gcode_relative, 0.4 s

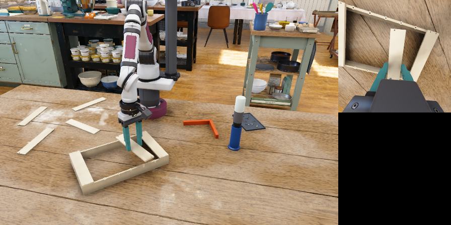R 402 65 840, 0 1 -100, -81 59 1, 36. Camera 1113 360 1376, -86 -20 -47, -23 97 0

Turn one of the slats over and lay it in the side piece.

G91 G1 X-11.0 Y-14.5 Z-22.6 A-0.3 B-0.2 C-7.8 S27.8
